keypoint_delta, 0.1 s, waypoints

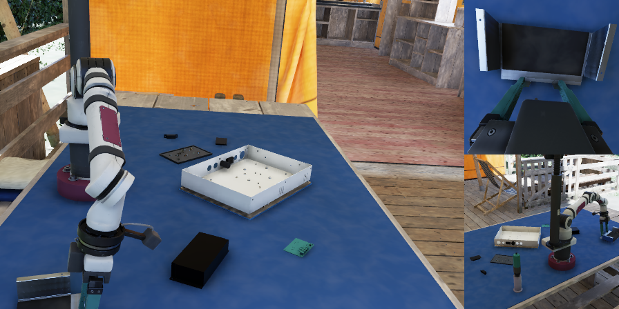R -199 536 618, -17 98 -5, -30 0 95, 71. Camera 557, 3 35 94, 100 -8 0

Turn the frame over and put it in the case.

R499493500500500509504500490
